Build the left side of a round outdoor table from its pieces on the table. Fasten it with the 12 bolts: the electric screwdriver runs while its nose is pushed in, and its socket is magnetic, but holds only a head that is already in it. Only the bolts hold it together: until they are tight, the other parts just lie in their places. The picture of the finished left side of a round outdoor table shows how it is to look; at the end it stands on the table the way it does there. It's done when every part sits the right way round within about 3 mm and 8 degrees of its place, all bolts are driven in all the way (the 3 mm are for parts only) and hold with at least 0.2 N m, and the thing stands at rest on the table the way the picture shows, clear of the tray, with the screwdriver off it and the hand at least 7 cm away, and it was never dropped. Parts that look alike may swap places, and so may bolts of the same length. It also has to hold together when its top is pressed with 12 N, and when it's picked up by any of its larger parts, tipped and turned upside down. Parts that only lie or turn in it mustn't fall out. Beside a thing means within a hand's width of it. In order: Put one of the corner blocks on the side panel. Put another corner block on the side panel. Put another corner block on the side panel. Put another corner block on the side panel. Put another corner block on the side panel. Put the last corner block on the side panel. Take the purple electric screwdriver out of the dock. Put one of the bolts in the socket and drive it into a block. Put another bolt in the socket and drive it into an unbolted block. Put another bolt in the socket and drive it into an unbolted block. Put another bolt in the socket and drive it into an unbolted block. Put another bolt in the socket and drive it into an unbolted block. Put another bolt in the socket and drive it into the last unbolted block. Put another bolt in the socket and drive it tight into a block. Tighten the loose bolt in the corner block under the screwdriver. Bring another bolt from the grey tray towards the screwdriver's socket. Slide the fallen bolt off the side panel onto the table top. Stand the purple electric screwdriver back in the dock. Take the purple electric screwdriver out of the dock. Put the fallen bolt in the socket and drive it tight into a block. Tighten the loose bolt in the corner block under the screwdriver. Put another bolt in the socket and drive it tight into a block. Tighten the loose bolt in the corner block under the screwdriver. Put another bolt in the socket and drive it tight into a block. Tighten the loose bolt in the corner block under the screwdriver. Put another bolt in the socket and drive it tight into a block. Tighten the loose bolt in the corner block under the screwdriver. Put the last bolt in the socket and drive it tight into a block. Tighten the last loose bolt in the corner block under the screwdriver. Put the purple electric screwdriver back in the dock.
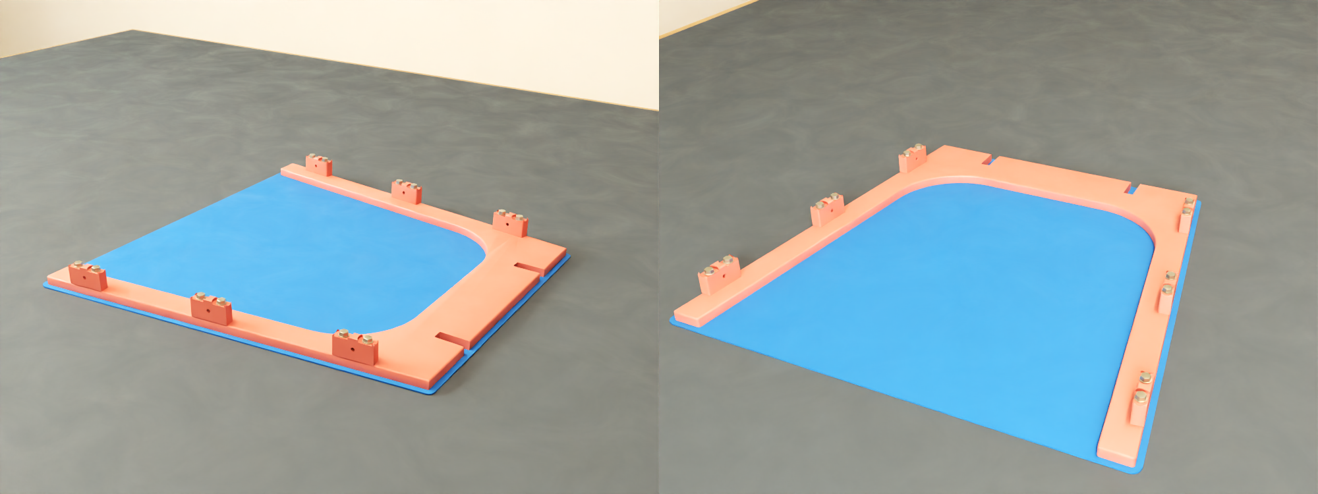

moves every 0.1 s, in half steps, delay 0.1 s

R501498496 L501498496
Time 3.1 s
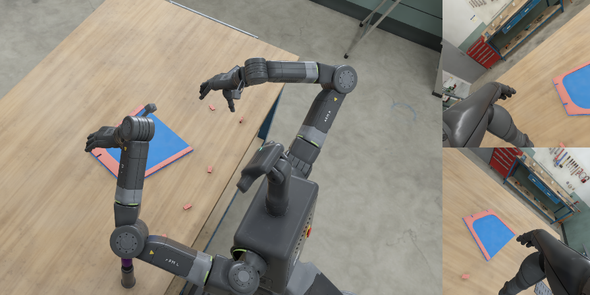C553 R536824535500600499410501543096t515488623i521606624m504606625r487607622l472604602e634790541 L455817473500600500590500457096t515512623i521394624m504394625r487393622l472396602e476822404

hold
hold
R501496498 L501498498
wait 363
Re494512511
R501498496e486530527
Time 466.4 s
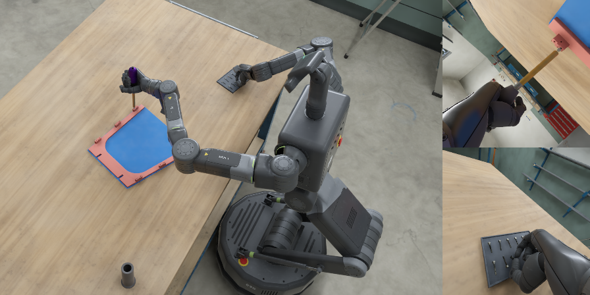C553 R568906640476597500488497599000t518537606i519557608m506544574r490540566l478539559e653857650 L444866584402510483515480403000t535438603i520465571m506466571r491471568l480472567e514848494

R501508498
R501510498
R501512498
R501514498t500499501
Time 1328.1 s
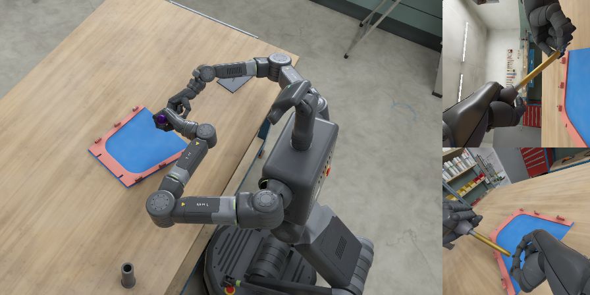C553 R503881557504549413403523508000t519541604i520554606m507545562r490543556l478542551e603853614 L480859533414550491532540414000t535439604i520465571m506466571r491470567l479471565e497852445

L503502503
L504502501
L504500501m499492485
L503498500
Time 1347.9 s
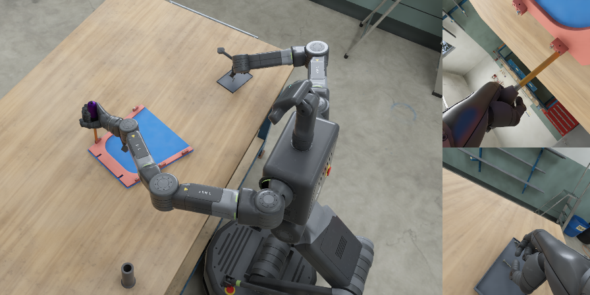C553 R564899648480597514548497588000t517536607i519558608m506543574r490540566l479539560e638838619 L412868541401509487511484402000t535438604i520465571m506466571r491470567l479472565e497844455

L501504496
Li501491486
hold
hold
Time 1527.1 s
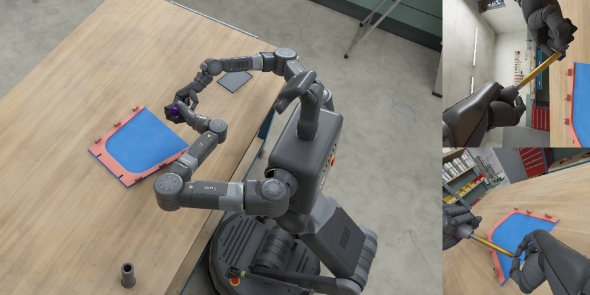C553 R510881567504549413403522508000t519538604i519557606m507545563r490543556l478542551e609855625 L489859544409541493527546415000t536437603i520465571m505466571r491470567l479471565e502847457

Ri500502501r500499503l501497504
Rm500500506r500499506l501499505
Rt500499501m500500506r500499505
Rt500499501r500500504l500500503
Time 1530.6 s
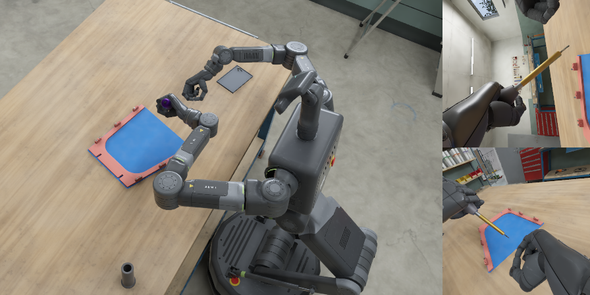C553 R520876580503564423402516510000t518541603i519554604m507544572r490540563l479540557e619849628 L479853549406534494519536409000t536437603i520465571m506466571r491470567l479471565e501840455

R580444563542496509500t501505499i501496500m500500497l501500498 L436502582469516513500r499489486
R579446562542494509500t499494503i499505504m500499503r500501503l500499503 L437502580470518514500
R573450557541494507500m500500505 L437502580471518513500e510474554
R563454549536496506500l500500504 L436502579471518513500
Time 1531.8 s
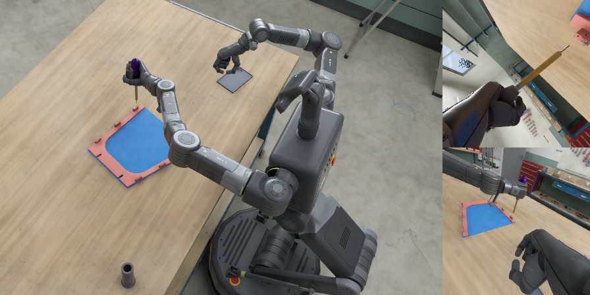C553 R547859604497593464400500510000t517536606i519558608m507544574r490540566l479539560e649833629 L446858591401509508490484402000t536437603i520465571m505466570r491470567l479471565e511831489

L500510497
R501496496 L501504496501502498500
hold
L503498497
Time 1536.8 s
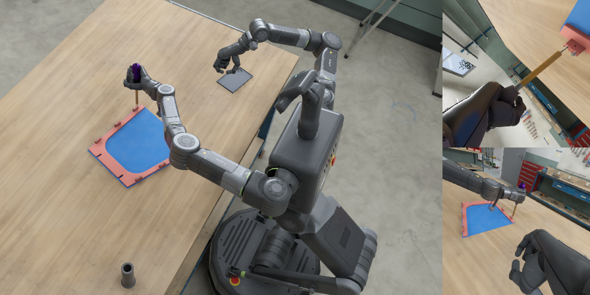C553 R547859604497593464400500509000t517536606i519558608m507544574r490540566l479539560e649833629 L446864592401510509489485402000t536437603i520465571m506466571r491470567l479471565e511836489

L501502496
L501504496
L503502497l500489482
L503504497
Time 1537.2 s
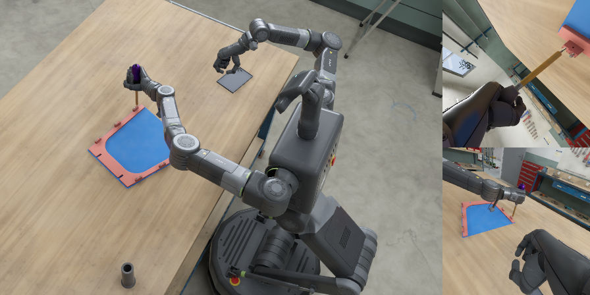C553 R547859604497593464400500509000t517536606i519558608m507544574r490540566l479539560e649833629 L446865591401510509489485402000t536437603i520465571m506466571r491470567l479471565e511836489

L503502497
L501502498
L501500498
L503500497
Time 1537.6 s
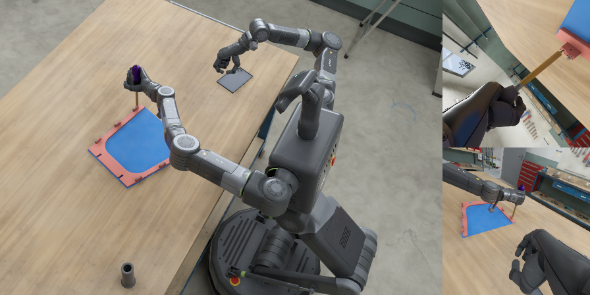C553 R547859604497593465400500509000t517536606i519558608m507544574r490540566l479539560e649833629 L446866592401510509489485402000t536437603i520465571m506466571r491470567l479471565e511837490

L501500496
L501500496
L500502497
L501504498
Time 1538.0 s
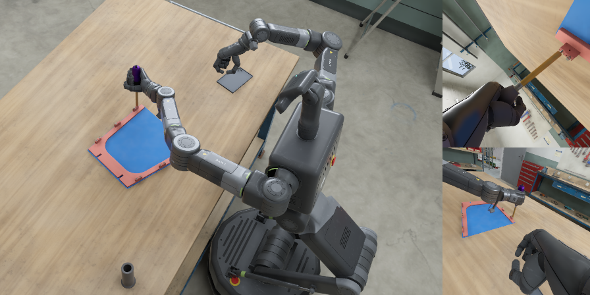C553 R547859604497593465400500509000t517536606i519558608m507544574r490540566l479539560e649833629 L446867591401510509489485402000t536437603i520465571m506466571r491470567l479471565e512838490

L503496497
L503496497
hold
hold
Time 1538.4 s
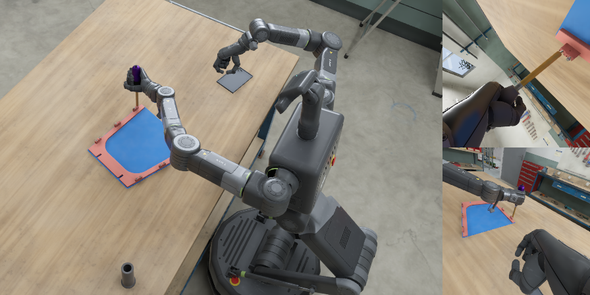C553 R547859604497593464400500509000t517536606i519558608m507544574r490540566l479539560e649833629 L446867592401510509489485402000t536437603i520465571m506466571r491470567l479471565e512838490

hold
hold
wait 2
L500498497502500501500
L501500496l499490483
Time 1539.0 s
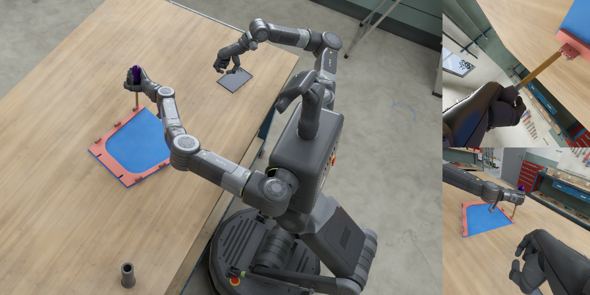C553 R547859604497593464400500509000t517536606i519558608m507544574r490540566l479539560e649833629 L446867591401510509489485402000t536437603i520465571m506466571r491470567l479471565e512838490

L501504496500500503500i501491487
L501506496
L500508497
L497506497
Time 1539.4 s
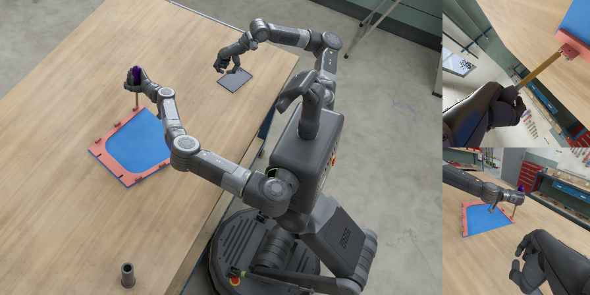C553 R547859604497593465400500509000t517536606i519558608m507544574r490540566l479539560e649833629 L447867591401509509489485402000t536437603i520465571m506466571r491470567l478471565e512838490

L497506497
L498506496
Lm499490488l500490482
L499504494
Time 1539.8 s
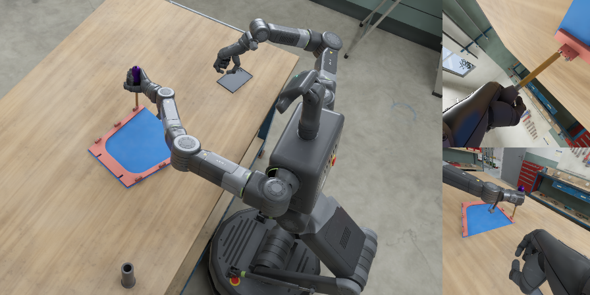C553 R547859604497593465400500509000t517536606i519558608m507544574r490540566l479539560e649833629 L446867591401510509489485402000t536437603i519465571m505466571r491470567l478471565e512839490

hold
L499502494
hold
L502502494
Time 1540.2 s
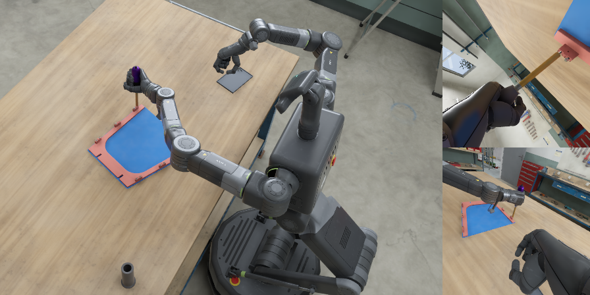C553 R547859604497593464400500509000t517536606i519558608m507544574r490540566l479539560e649833629 L446867591401510509489485402000t535437603i519465571m505466571r491470567l478471565e512839490

Lm500491487
hold
L501504498
hold
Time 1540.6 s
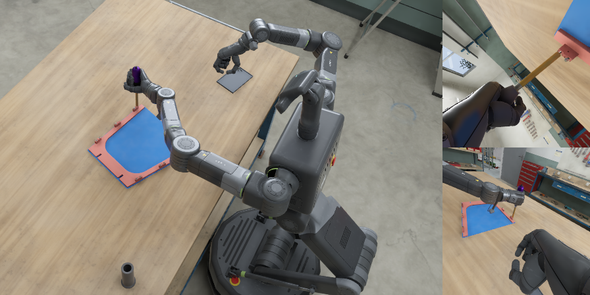C553 R547859604497593464400500509000t517536606i519558608m507544574r490540566l479539560e649833629 L446867591401509509490486402000t535437603i519464571m505466571r491470567l479471565e511839489

Li502492486
hold
L500502497l501489482
hold
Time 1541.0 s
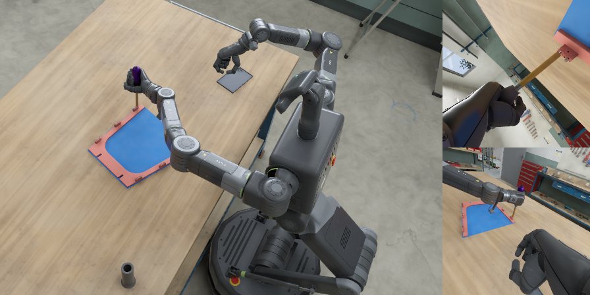C553 R547859604497593465400500509000t517536606i519558608m507544574r490540566l479539560e649833629 L447867591401509509490485402000t536437603i520465571m505466571r491470567l479471565e512839489

L498502496m500491488
hold
Ll500490482
L499502494r499489487
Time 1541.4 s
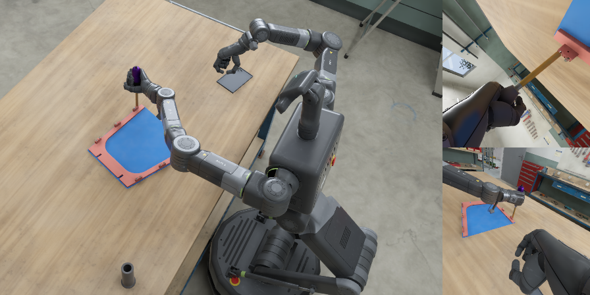C553 R547859604497593465400500509000t517536606i519558608m507544574r490540566l479539560e649833629 L446867591401509509489485402000t536437603i520465571m505466571r491470567l479471565e512839490

hold
hold
hold
Li501492486r499489486l499490482
hold
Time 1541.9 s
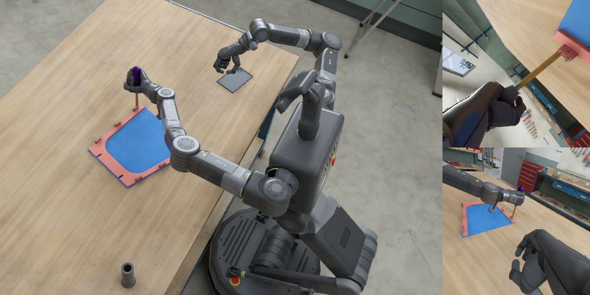C553 R547859604497593465400500509000t517536606i519558608m507544574r490540566l479539560e649833629 L446867591401509509489486402000t536437603i520465571m505466571r491470567l479471565e511839489

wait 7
Lm501491487
Ll500490482
hold
hold
L499504494m500491487
L499506494
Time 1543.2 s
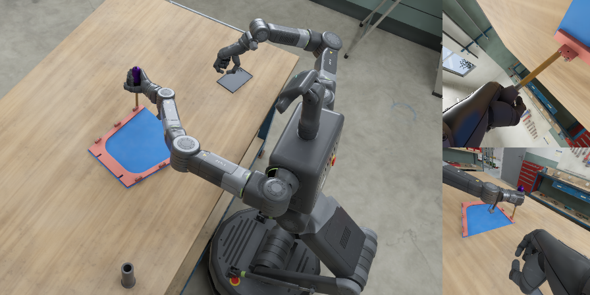C553 R547859604497593465400500509000t517536606i519558608m507544574r490540566l479539560e649833629 L446867591401509509489486402000t536437603i520465571m506466571r491470567l479471565e511839489

L499508494
L498508496
hold
hold
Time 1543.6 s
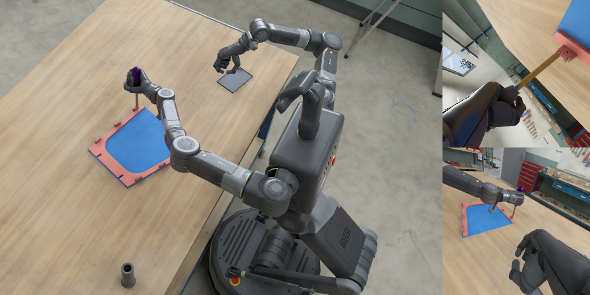C553 R547859604497593465400500509000t517536606i519558608m507544574r490540566l479539560e649833629 L446868591401509509490486402000t536437603i520465571m506466571r491470567l479471565e511839489

Lm499491487
L500506497r499489485
L499506494499500504500
L499506494
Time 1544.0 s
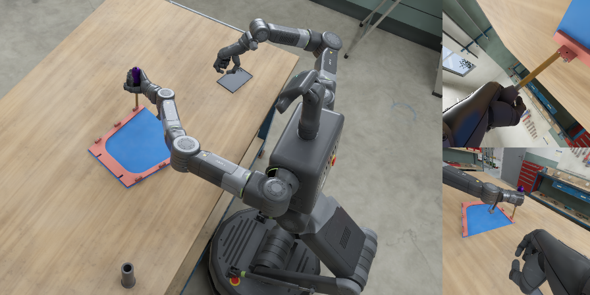C553 R547859604497593465400500509000t517536606i519558608m507544574r490540566l479539560e649833629 L446868591401510509489486402000t536437603i520465571m505466571r491470567l479471565e512839489

L499506494
hold
L500506497
hold
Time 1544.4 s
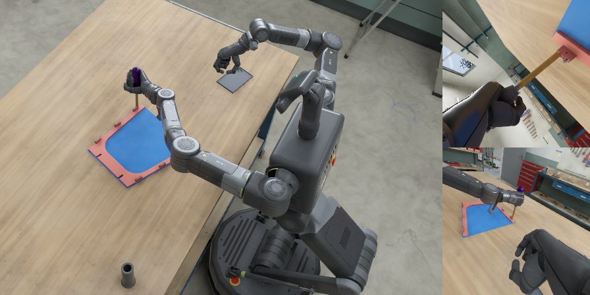C553 R547859604497593465400500509000t517536606i519558608m507544574r490540566l479539560e649833629 L446868591401509509490486402000t536437603i520465571m505466571r491470567l479471565e512840489

L500506497
L501506496
hold
Li501492485m500491488
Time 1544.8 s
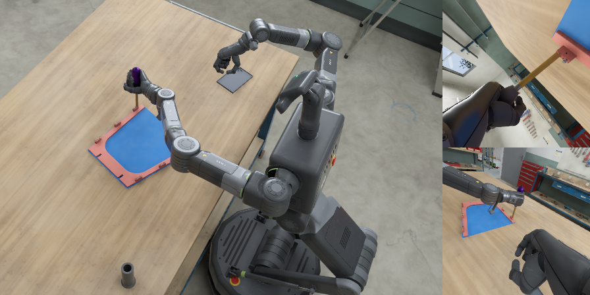C553 R547859604497593465400500509000t517536606i519558608m507544574r490540566l479539560e649833629 L446869591401509509490486402000t536437603i520465571m505466571r491470567l479471565e512840489

L498506496
hold
hold
hold
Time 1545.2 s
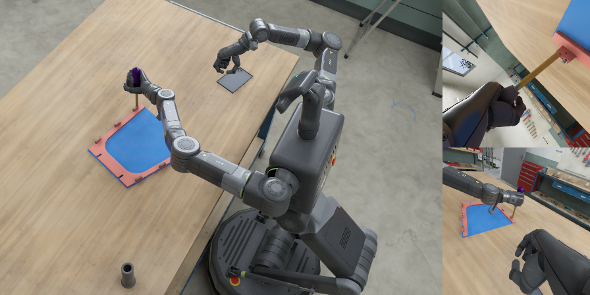C553 R547859604497593465400500509000t517536606i519558608m507544574r490540566l479539560e649833629 L446869591401509509490486402000t536437603i520465571m505466571r491470567l479471565e512840489

hold
L501506496
hold
L500506497l501489482
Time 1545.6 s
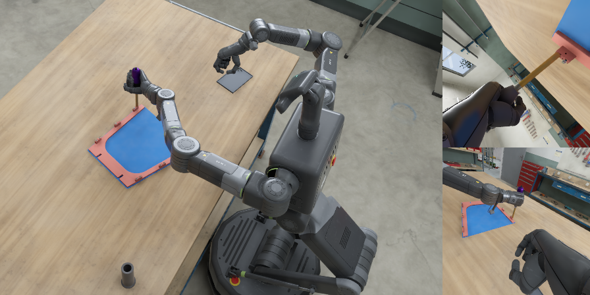C553 R547859604497593465400500509000t517536606i519558608m507544574r490540566l479539560e649833629 L446869591401509509490486402000t536437603i520465571m505466571r491470567l479471565e512840489

L500506497r498489486
hold
Li501491486
L500508497l500490482
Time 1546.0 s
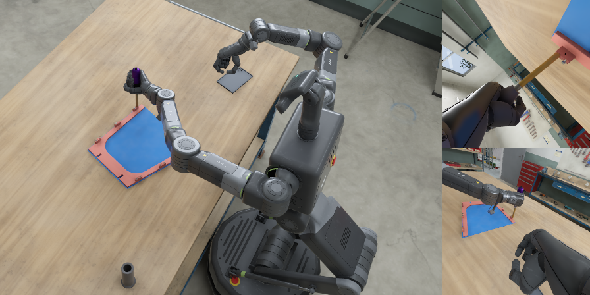C553 R547859604497593465400500509000t517536606i519558608m507544574r490540566l479539560e649833629 L446869591401509509490486402000t536437603i520465571m505466571r491470567l479471565e512840490

hold
Lm501490488r499489486
hold
hold
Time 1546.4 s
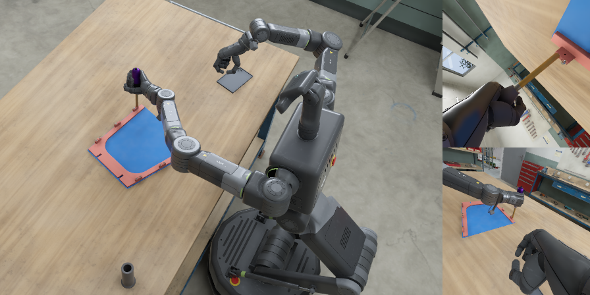C553 R547859604497593465400500509000t517536606i519558608m507544574r490540566l479539560e649833629 L446869591401509509490486402000t536437603i519465571m506466570r491470567l479471565e512840490

hold
hold
Lm500491488l499490483
hold
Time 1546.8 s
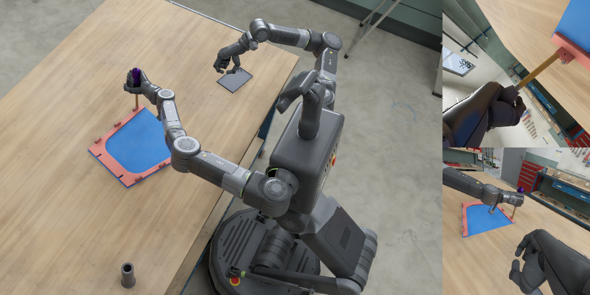C553 R547859604497593465400500509000t517536606i519558608m507544574r490540566l479539560e649833629 L446869591401509509490486402000t536437603i519465571m506466571r491470567l479471565e512840490

hold
hold
hold
hold
Li502491486m499491488
